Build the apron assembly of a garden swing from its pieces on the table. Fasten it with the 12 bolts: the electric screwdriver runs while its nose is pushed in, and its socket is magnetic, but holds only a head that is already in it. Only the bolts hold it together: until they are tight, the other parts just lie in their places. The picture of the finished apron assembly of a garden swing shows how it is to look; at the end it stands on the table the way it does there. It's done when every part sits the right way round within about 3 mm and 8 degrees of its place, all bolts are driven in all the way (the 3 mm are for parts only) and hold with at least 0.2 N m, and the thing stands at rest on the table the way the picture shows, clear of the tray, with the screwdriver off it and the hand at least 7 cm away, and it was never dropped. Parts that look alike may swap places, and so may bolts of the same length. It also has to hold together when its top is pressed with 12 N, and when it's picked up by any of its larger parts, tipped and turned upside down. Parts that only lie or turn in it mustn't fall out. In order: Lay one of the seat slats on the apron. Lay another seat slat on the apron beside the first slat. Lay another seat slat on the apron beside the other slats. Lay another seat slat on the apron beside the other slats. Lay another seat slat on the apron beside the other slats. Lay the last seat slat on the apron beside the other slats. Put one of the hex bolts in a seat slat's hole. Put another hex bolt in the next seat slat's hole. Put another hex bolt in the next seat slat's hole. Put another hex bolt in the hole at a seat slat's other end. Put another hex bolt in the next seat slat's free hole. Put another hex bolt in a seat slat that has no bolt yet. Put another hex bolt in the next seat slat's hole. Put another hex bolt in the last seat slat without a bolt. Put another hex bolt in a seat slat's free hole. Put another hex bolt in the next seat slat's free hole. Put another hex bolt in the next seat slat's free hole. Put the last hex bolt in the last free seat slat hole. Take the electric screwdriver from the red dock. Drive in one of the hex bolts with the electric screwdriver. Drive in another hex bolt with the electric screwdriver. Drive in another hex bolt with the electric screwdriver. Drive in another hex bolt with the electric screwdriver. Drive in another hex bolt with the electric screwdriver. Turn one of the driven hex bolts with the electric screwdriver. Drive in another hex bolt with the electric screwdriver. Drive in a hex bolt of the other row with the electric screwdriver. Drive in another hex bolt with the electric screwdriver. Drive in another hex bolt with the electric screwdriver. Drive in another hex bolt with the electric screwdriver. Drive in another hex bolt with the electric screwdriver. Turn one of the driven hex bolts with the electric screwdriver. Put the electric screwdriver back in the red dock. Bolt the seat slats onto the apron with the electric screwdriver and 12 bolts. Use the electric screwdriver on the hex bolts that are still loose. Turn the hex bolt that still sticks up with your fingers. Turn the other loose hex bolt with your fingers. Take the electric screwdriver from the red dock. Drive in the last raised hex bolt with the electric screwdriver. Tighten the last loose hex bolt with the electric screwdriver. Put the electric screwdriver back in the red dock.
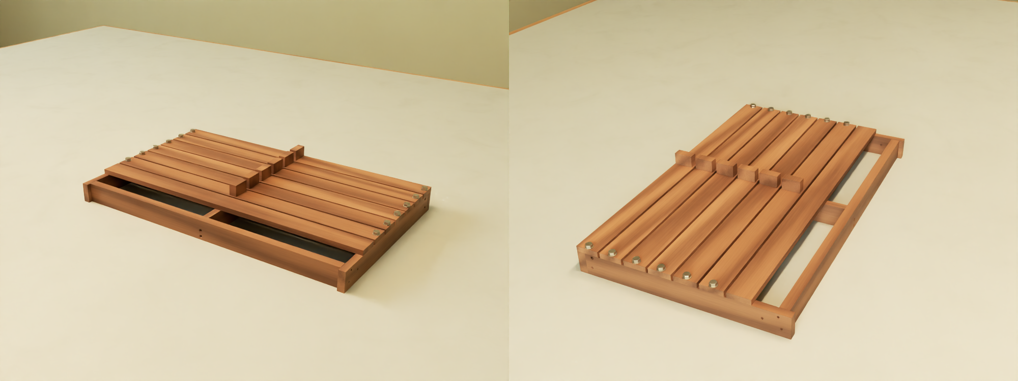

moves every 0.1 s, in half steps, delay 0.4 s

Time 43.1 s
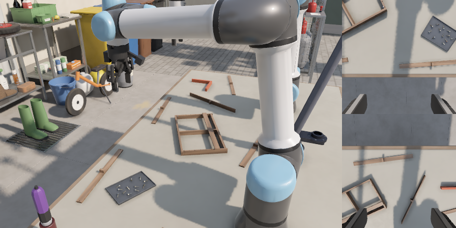C528 R506589603500600500537500593085 L454601494500600500463500407085

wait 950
R500498500
R498482496 L500500479
R499462489501500502500 L502500453
R496456459504496507500 L501500427500494500500
R494466426506490515500 L501504406500488500500
R491480414508486523500 L501512394500482500500
R489490417511482528500 L503520393500476500500
R487498423511482528500 L504524395498474501500
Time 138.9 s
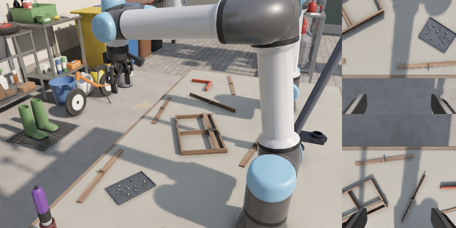C528 R506584601499600500537500593085 L455601487500600500464500407085

R486502425512482530500 L503524393498472501460
R489504426510480531500 L503524393497472499460
R494504423510480531460 L505526392499472498460
R493506421513482532460 L504528395498472501476
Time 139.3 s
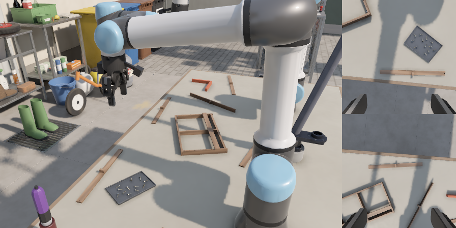C528 R504580583482598506526498597085 L455604465500600501478501402085

R492506422513482532460 L503530398498474501500
R490508419510482531482 L502532396497472499500
R488508420510482531500 L504532400497472499500
R488510420512480530500 L504532400498474501500
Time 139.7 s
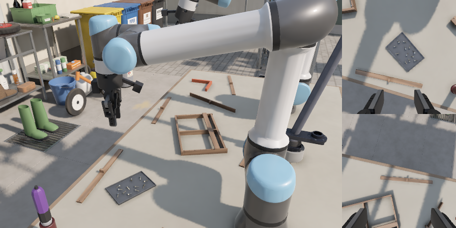C528 R501581567460591510513494599063 L456610441500600501499501400045

R491510421512480530500 L505530397498474501500
R493510424512482530500 L504530400498472501500
R494512426512482530500 L505532401497472499500
R493510424510482531500 L503534402497472499500
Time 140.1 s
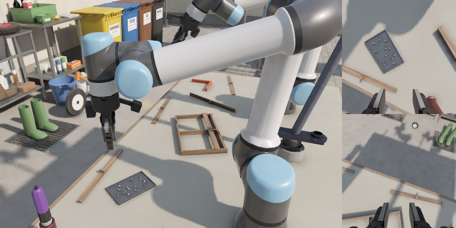C528 R499582549440579511501487599030 L456617419500600501520501402040

R489510422510482531500 L503536401498474501500
R486512421513480532500 L504538400498474501500
R485516424513480532500 L503542402497472499500
R488516424512482530500 L503548405499472498500
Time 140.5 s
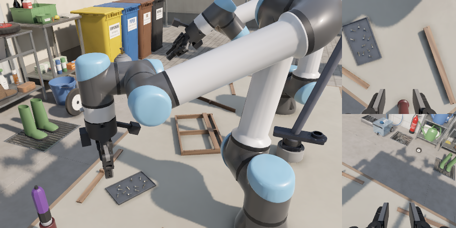C528 R497584533423563508491478597030 L457624397500600501539500408040

R488516420512482530500 L502556403500474500500
R489516422510482531500 L502564421498480501500
R490520423510480531500 L504572441497486499500
R490524423513480532500 L501566468
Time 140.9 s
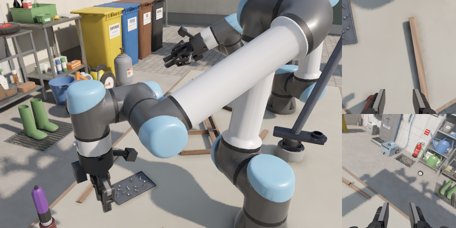C528 R495587516410544501484466593030 L458633376500600501557500418040

R490528423513482532500 L499556489498498501500
R492538422510484526500 L496534497
R492548427506488519500
R495552450502492512500
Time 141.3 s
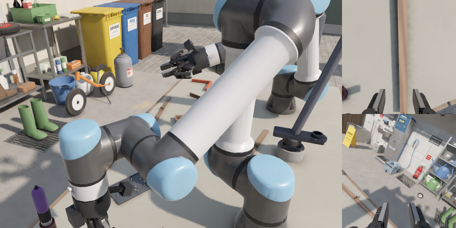C528 R493590499403524490480455587030 L459647360501600501568500427040

R498548480501496506500
R498532496
hold
hold
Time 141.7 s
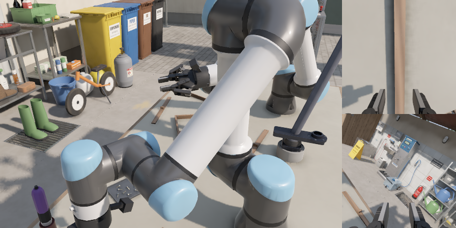C528 R491598483402509482480446582030 L458653360500600500568500427040

hold
hold
hold
hold
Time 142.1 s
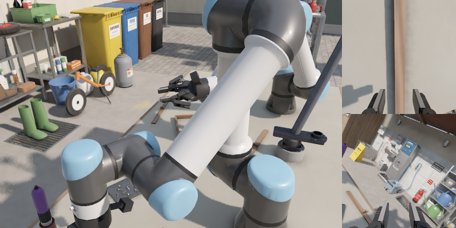C528 R491604482402507481480446581030 L458653360500600500568500427040

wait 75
L500500500500500500496
L500512500
L499530498
L499540498
L500538496
L500534496
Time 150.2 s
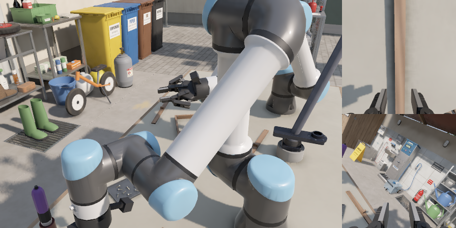C528 R491604482402507481480446581030 L458653360500600500568500427036

L499530498
L499528498
L499524498
L499518498
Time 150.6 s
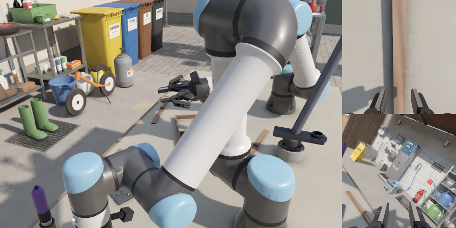C528 R491604482402507481480446581030 L458662359500600500568500427036

L500514500500500500464
L500510500
hold
hold
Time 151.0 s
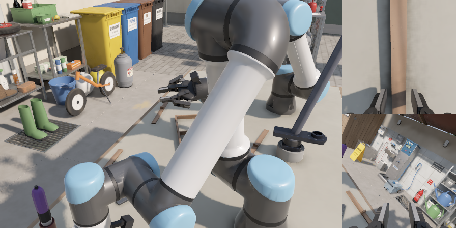C528 R491604482402507481480446581030 L458667358500600500568500427036

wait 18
L500500500
L501482502
L499458503
L498430513498500496500
L501416531500498488500
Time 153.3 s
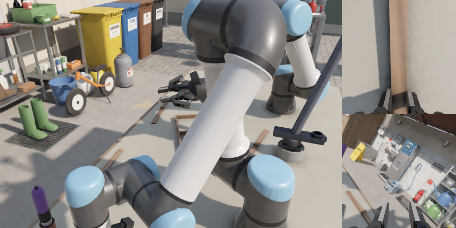C528 R491604482402507481480446581030 L458668358500600500568500427019

L500414550500496479500
L503430564501494468500
L507446571500492463500
L510456572501492461500
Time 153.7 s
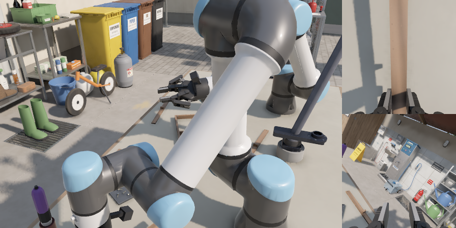C528 R491604482402507481480446581030 L458655362503600500569498427019

L510462572501492461500
L507462576501492461500
L508464578501494461500
L509466579501492461500
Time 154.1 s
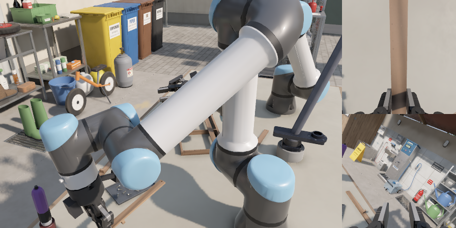C528 R491604482402507481480446581030 L459642376527596500570481431019

L506468581501492461500
L500470580501492461500
L501470581500492459500
L503470580500490459500
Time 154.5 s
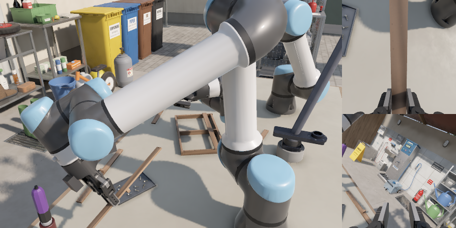C528 R491604482402507481480446581030 L462634393552586501565461435019

L506470581501490461500
L507470583501492461500
L508470585501492461500
L508472582500490459500
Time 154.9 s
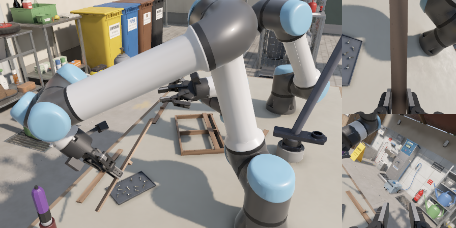C528 R491604482402507481480446581030 L462627410573568504556444439019

L508472585500490459500
L505472588500490459500
L503472589501490461500
L504476587501490461500
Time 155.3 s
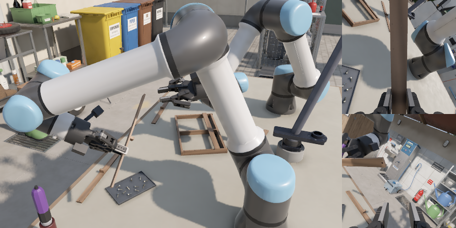C528 R491604482402507481480446581030 L464620428588546508542430442019

L504480587500492459500
L505486584498492460500
L510490586500492466500
L517492589501492472500
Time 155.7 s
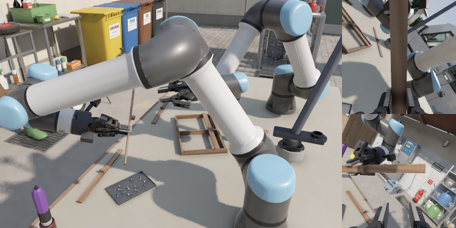C528 R491604482402508481480446581030 L465614446597520513524421444019

L528494567501494481500
L536498537
L526500513
R500500500 L512500505
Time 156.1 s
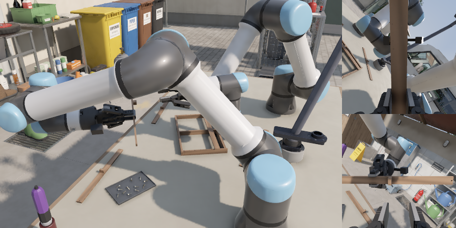C528 R491604482402508481480446581030 L467611465598497517507417445019

hold
hold
hold
hold
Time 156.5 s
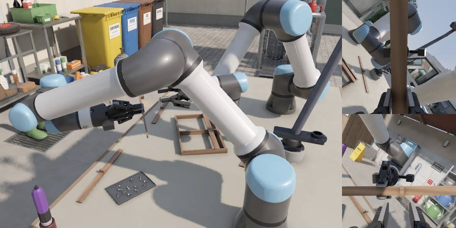C528 R491604482402507481480446581030 L473611470598493519505417445019

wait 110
R496500500500500500494
R481500499
R469502497
R463502495
R466502496
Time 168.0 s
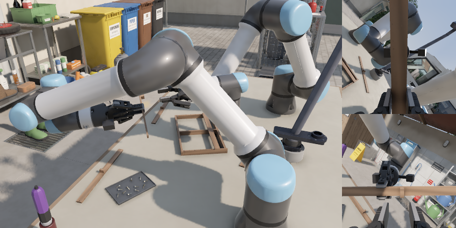C528 R491604482402507481480446581029 L473611470598493519505417445019

R469500497502498499500
R471500498
R474500498
R478500498
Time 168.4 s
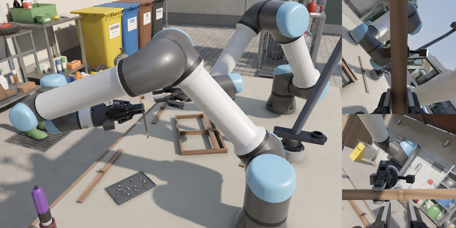C528 R484604481402508481480446581024 L473611470598493519505417445019

R484500500
R490500499500500500476
R495500498
hold
